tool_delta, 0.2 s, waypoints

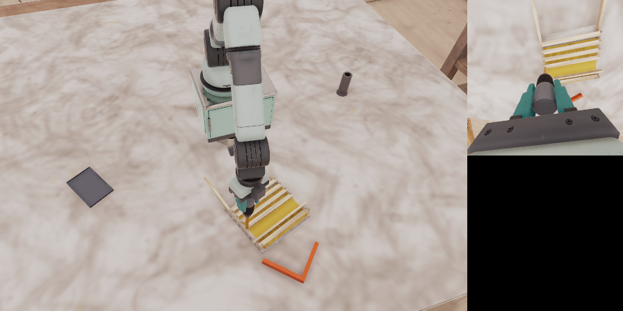R 40 817 487, 0 100 2, 78 -1 62, 36. Camera 1010, 0 78 62, 100 0 0

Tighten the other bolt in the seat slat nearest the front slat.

R500499502501500500464
